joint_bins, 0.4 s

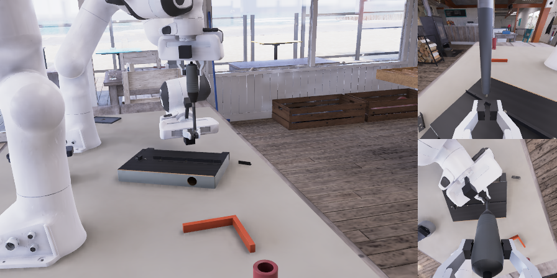R joints 21 -5 19 127 3 57 -20, 455 -24 322, 2 3 -100, 85 -53 0, 38. L joints -4 33 30 136 112 63 7, 453 -12 112, 8 -99 -10, -100 -8 0, 6. Camera 260 -1189 486, 19 93 -31, 98 -21 -4

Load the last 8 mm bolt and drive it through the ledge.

128 127 128 126 128 131 128 0 128 128 128 128 128 128 128 26
